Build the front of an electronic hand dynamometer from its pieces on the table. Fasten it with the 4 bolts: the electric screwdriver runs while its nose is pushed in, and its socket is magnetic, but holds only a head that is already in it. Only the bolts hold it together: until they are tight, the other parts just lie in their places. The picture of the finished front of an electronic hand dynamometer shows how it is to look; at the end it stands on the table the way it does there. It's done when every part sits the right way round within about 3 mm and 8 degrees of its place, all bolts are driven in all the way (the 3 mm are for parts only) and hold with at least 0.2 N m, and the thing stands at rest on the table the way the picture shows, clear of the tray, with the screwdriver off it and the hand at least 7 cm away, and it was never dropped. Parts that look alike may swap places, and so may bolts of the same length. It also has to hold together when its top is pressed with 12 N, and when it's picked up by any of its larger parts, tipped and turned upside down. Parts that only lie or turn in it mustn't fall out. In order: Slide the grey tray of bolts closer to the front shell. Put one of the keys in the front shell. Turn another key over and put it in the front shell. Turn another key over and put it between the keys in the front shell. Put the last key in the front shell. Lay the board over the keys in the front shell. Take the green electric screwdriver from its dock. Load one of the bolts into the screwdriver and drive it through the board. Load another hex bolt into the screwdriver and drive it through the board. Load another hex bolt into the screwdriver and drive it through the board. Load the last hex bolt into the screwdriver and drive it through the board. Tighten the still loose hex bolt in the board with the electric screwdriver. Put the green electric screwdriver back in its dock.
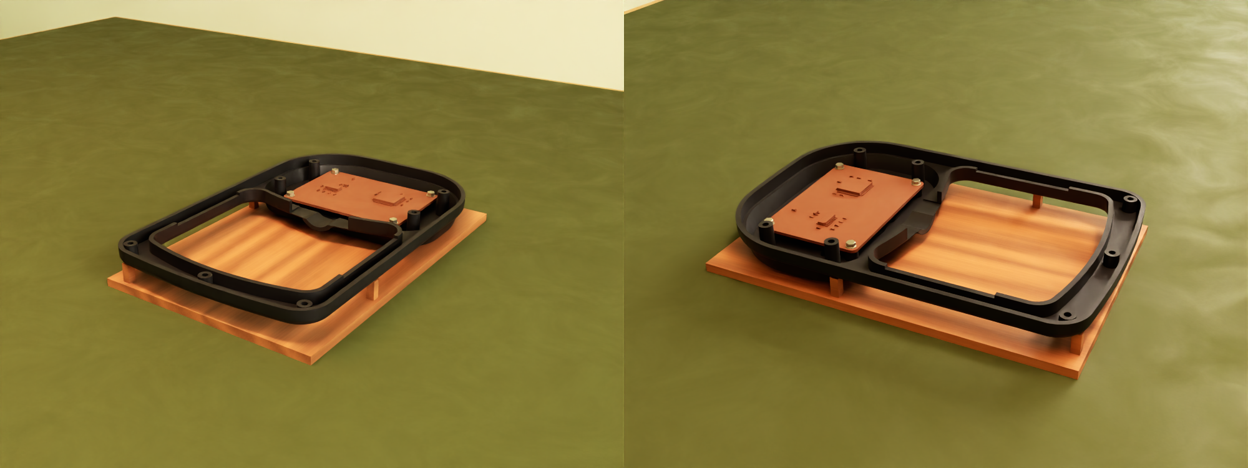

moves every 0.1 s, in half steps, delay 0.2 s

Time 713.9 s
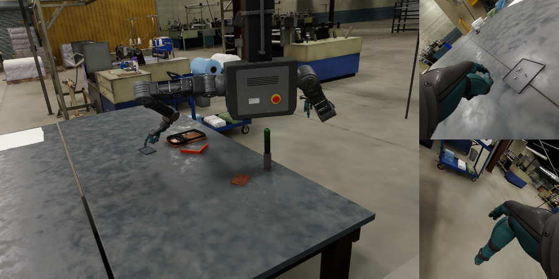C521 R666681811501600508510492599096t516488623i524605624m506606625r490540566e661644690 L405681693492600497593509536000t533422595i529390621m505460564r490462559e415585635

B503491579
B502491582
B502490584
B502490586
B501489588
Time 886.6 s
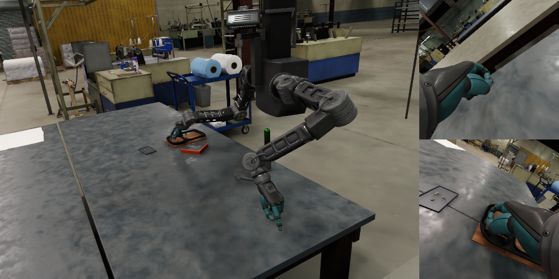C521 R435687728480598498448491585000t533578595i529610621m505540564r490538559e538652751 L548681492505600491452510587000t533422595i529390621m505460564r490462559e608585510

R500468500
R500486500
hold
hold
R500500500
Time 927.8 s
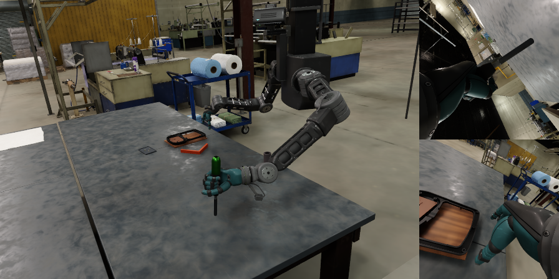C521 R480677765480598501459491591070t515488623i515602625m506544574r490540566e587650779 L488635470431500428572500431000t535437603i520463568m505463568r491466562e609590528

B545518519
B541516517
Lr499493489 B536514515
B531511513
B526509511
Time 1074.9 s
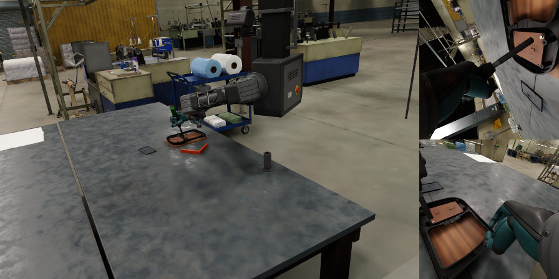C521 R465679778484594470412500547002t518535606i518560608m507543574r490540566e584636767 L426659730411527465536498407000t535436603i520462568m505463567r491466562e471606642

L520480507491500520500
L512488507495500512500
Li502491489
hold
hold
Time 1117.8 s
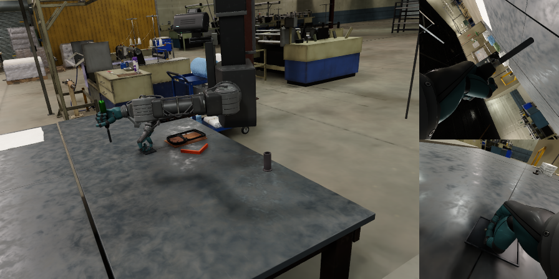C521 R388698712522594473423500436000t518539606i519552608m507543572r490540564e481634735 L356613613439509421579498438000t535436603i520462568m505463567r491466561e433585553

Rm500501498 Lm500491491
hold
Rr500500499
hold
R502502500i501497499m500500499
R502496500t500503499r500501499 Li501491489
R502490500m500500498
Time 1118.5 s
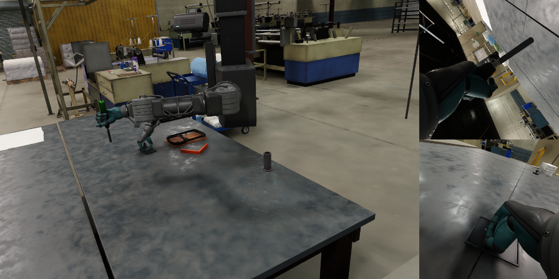C521 R388698712522594473423500436000t518539606i519552608m507544568r490541560e481634735 L356613613439509421579498438000t535436603i520462568m505463567r491466561e433585553

R500484500i500497498r500501499
R498482500
hold
R500496500m500500499r500500499
Lm501490492
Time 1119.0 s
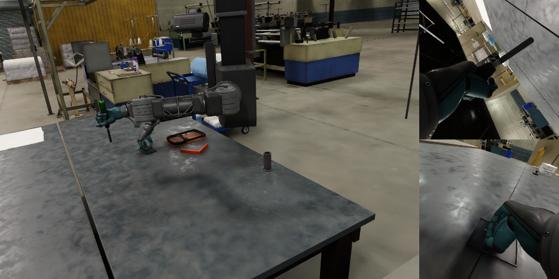C521 R389695712522594474423500436000t518539606i519552608m507544566r490542559e482633736 L356613613439509421579498438000t535436603i520462568m505463567r491466561e433585553

hold
hold
Li500491489
hold
Rt501504498 Lm499490492
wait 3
Lm500491491
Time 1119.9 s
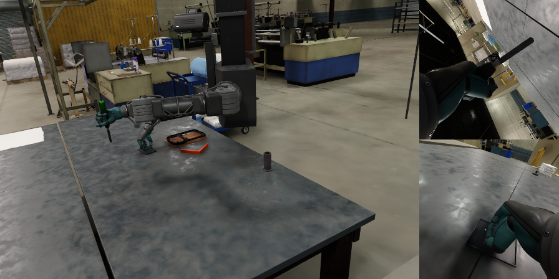C521 R389695712522594473423500436000t518539606i519552608m507544565r490542558e482633736 L356613613439509421579498438000t535436603i520462568m505463567r491466561e433585553

Li501491489
hold
hold
hold
hold
hold
hold
Li502491489
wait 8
Li501491490
hold
hold
hold
hold
hold
Lm500490492
Li500491489
hold
hold
hold
hold
Li501491489
hold
Lr500493493
hold
hold
hold
hold
hold
hold
Li502491489m500491491
hold
hold
hold
Lr499493493
Li501491489
hold
hold
hold
hold
Lm499490492
hold
R498486502
R498464502 Li500491489
R496448496 L500500498502500500500
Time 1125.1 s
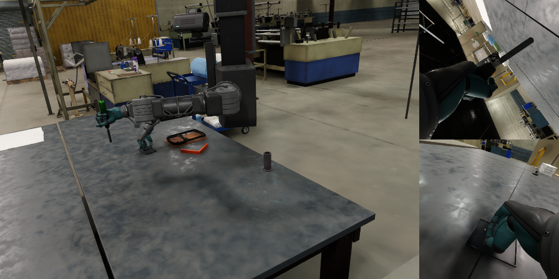C521 R389695712522594473423500436000t518539606i519552608m507544565r490542558e482633736 L356613613439509421579498438000t535436603i520462568m505463567r491466561e433585553

R497448482 L502502496504500500500
R500458468500504500500 L509512486510500500500i501491489
R500472460498508500500 L515524473518500501500m500491491
R501484446498510500500 L522538459528500503500
R501490428500512500500 L528548451534498504500
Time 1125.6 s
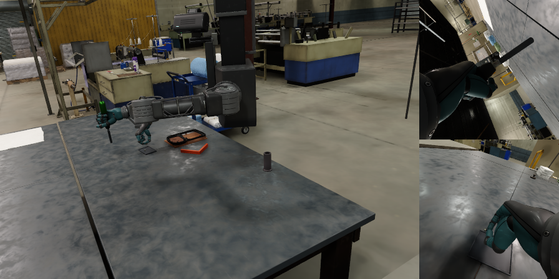C521 R388683708521594473422500438000t518539606i519552608m507544565r490542558e484631739 L357615611439513422579501438000t535436603i520462568m505463567r491466561e433586551

R502492412500514500500 L531554447538498504500
R502490406498516500500 L531554447538498504500e521532435
R500488406498516500500 L529554447538498506500
R500488406500516500500 L529554445538498506500
R502490406500514500500 L531558443538500504500
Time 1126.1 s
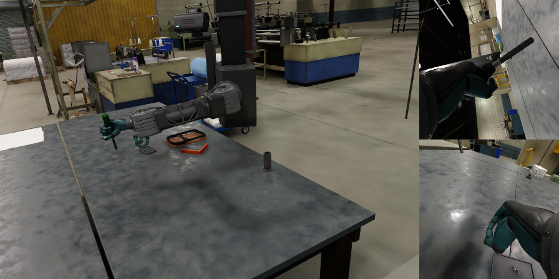C521 R389680688518594470415500448000t518539606i519552608m507544565r490542558e486633738 L364629598438533429579523443000t535436603i520462568m505463567r491466561e437594536

R504490406500514502500 L533556443538500504500e537528434
R504490406500516502500 L531554445538498504500
R504488406500516500500e483518469 L531554447538498506500
R502488406500514500500 L531554443538498506500i502491489
R502490408500514500500 L529554441538500504500m501490492
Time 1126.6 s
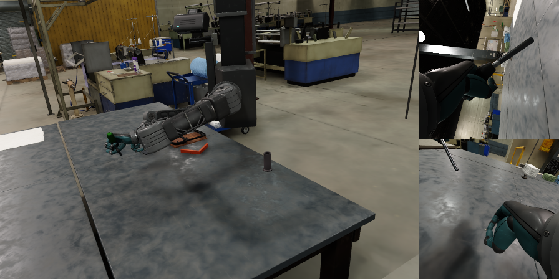C521 R389678663513594468408500461000t518539606i519552608m507544565r490542558e484638732 L372645584437553443578544455000t535436603i520462568m505463567r491466561e446602518

R502490406500516500500 L529552441538500504500
R502490408500516500500 L531554441538500504500e554512449
R504488408500516500500 L533556443538498504500
R504488408500516500500 L533556443538498506500
R502488410500514500500 L533554447538498506500
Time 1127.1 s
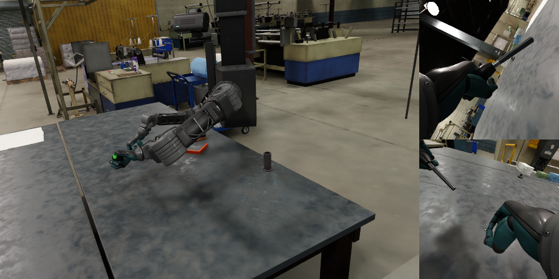C521 R390675639509594467404500473000t518539606i519552608m507544565r490542558e479644720 L380660570435566463576560473000t535436603i520462568m506463567r491466561e460608503

R502490414500512500500 L530550449534500504500m499490492
R501490430500510502500 L522540459528500503500i501491489
R502492452500508502500 L515528471520500501500
R501496474500506500500 L509516486512500501500e508496492
hold
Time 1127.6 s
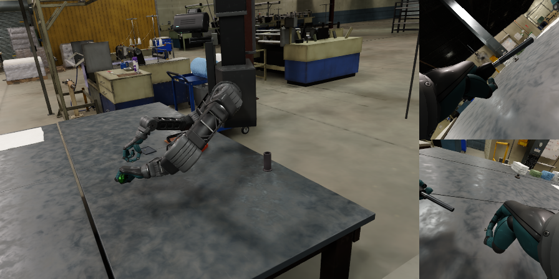C521 R390672618505594466401499485000t518539606i519552608m507544565r490542558e474648704 L388673558432571483573568493000t535436603i520462568m505463567r491466561e473610494

hold
L500498500
Li500491490
hold
hold
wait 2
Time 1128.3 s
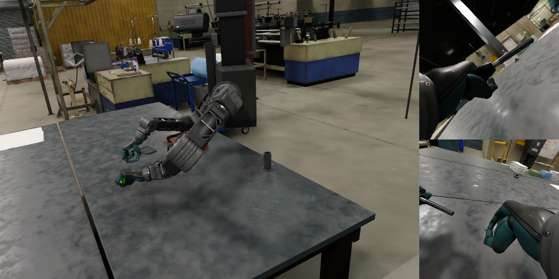C521 R390672616504594466401500487000t518539606i519552608m507544565r490542558e473649701 L388674557432571485573569495000t535436603i520462568m505463567r491466561e474610493

Li501491489
hold
hold
Lm500491491
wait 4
Li502491490
hold
hold
Lm500490492r499492494
hold
hold
hold
Li501491489
hold
hold
hold
Lr499493493
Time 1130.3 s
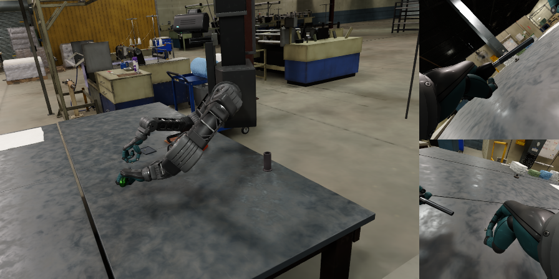C521 R390672616504594466401500487000t518539606i519552608m507544565r490542558e473649701 L388674557432571485573569495000t535436603i520462568m505463567r490466562e474610493

hold
hold
Lr500493493
hold
hold
hold
Li500491489
hold
hold
Li501491489
hold
hold
hold
Rt501504498
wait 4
Lm500491491
hold
hold
Lr499493493
Li502491489
hold
hold
hold
Li501491489
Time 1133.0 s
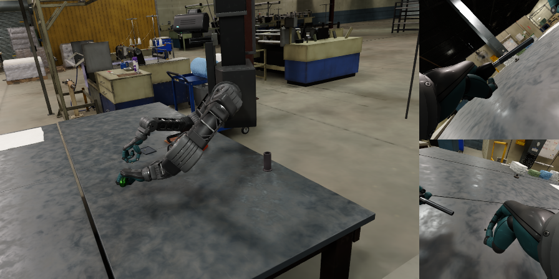C521 R390672616504594466401500487000t518539606i519552608m507544565r490542558e473649701 L388674557432571485573569495000t535436603i520462568m506463567r490466561e474610493

hold
Lm500490492
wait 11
Li500491489
hold
hold
hold
hold
hold
Lm499490492
Li501491489
hold
hold
hold
hold
Li502491490m500490492
Lr500492493
hold
hold
hold
hold
Lm500491492
Li501491489
hold
hold
hold
hold
Lm500491491
hold
hold
hold
hold
Li500491489r499493493
hold
hold
Lm500490492
hold
hold
hold
Li501491489
hold
R500500498500500502500 L500500508
R500500498500502508500 L499502524
R502502500499502512500 L496502540
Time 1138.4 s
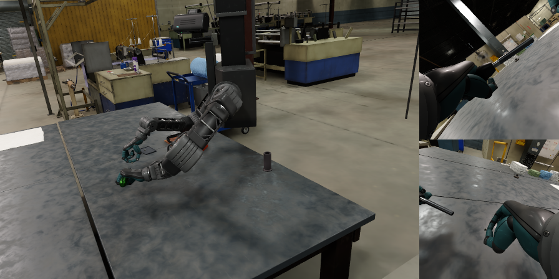C521 R390672616504594466401500487000t518539606i519552608m507544565r490542558e473649701 L388674557432571485573569495000t535436603i520462568m505463567r491466561e474610493

R502502502499502514500 L494502550i502491490
R502500502497502516500 L494502552
R502500500497502516500 L494502552
R502500500497502514500e516504511 L496504548r499492494e472516533
R502500500497502512500 L496504540
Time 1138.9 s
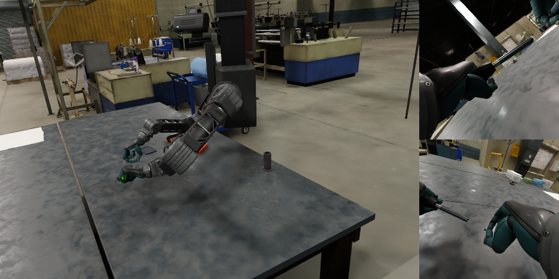C521 R390672616493593465401488488000t518539606i519552608m507544565r490542558e476651702 L387675568432571485573569495000t535436603i520462568m506463567r491466561e469614498

R500498500500502510500 L497500526
L499500512i501491489
hold
hold
hold
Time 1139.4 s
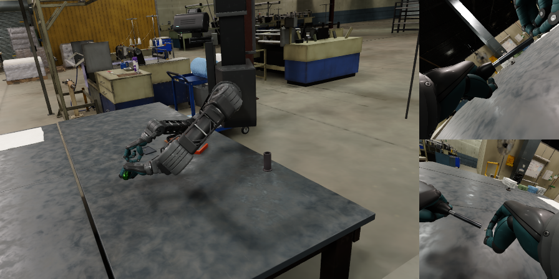C521 R391672616485592464403480490000t518539606i519552608m507544565r490542558e480652704 L387676576432571485573569495000t535436603i520462568m506463567r490466562e465618504

Lr500493493
hold
L500498500
hold
hold
R500498500 Lr499493493
Li500491489
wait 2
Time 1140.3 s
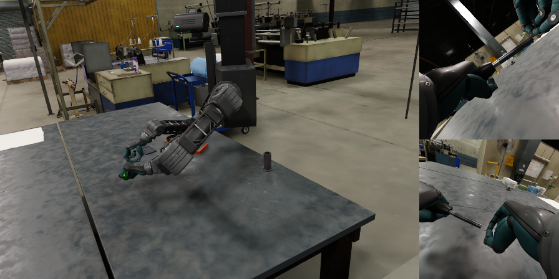C521 R391671615485592464403480490000t518539606i519552608m507544565r490542558e480652704 L387676576432571485573569495000t535436603i520462568m506463567r491466561e465618504

Li501491489
hold
hold
hold
hold
hold
hold
hold
hold
hold
hold
hold
Li502491489
hold
hold
hold
Li501491489
Lm500491491
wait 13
Lm499490492
Li500491489
Ri501497499 Lr500493493
hold
Lm500490492
hold
Ri500497498
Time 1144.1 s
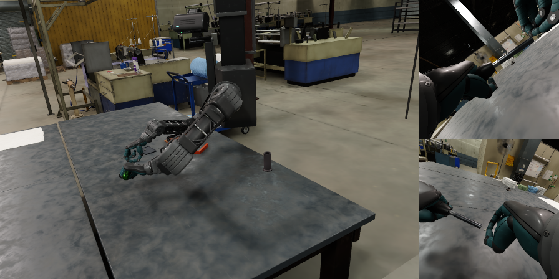C521 R391671616485592464403480490000t518539606i520552608m507544565r490542558e479652704 L387676576432571485573569495000t535436603i520462568m505463567r491466561e465618504

Li501491489
hold
hold
hold
hold
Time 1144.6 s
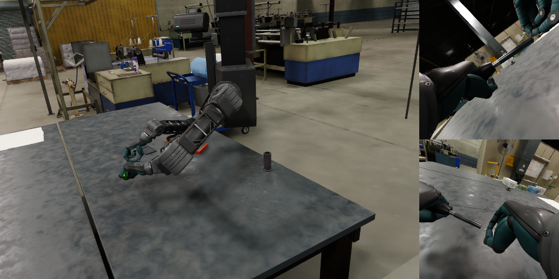C521 R391671616485592464403480490000t518539606i519552608m507544565r490542558e479652704 L387676576432571485573569495000t535436603i520462568m505463567r491466561e465618504

Lm501490492
Li502491489
hold
hold
hold
hold
Lm499490492
Lr499493493
Li501491490
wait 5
Li500491489
hold
Lm500491491
hold
hold
hold
Li501491490
hold
hold
Lm500490492
Lr499492494
hold
Li502491489
hold
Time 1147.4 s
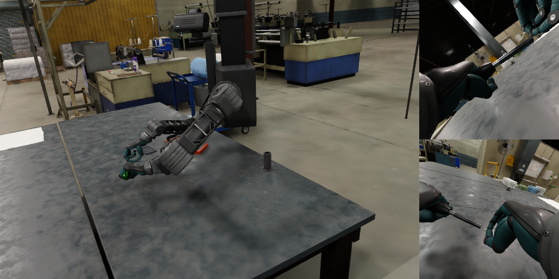C521 R391671616485592464403480490000t518539606i519552608m507544565r490542558e479652704 L387676576432571485573569495000t535436603i520462568m505463567r490466561e465618504

hold
hold
hold
Lr500493493
hold
Li501491489
hold
hold
hold
hold
Lr499493493
hold
hold
hold
hold
hold
Li500491489
hold
hold
hold
hold
Li501491489
hold
hold
hold
hold
hold
hold
Li502491489
hold
hold
hold
hold
Lm500491491
hold
Li501491489
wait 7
Lm500490492
hold
hold
Li500491490
hold
hold
Lr500493493
hold
Li501491489
hold
hold
hold
hold
hold
Lm499490492
hold
Li502491489
hold
hold
hold
hold
hold
Lm500491492
Li501491489
hold
hold
hold
Lr499493493
Lm500490491
hold
hold
hold
hold
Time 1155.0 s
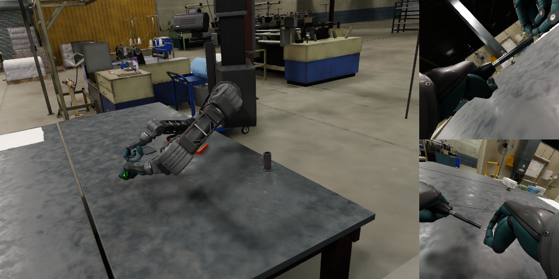C521 R391671616485592464403480490000t518539606i519552608m507544565r490542558e479652704 L387676576432571485573569495000t535436603i520462568m505463567r490466561e465618504

hold
Li500491489
hold
hold
Lm501490492
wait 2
Li501491490
R498500498498498500500t500505497i500496497 Lr499492494
R498498496m500500499r500500499 Lm500490492
R498498494498496498500m500501498
R498496490496496496500i501496498r500501498
R498498492 Lm499491491
R500498494
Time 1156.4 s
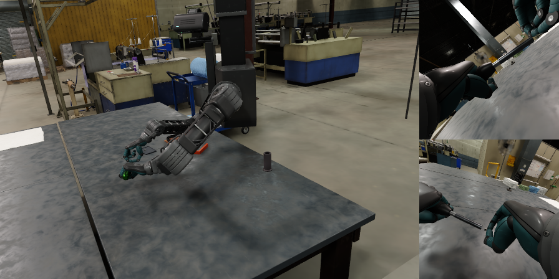C521 R390671615486592463403481489000t518539606i519552608m507545564r490542557e479651704 L387676576432571485573569495000t535436603i520462568m506463567r490466562e465618504

R500500496 Li502491489r500493493
hold
R498500498
R500502498
hold
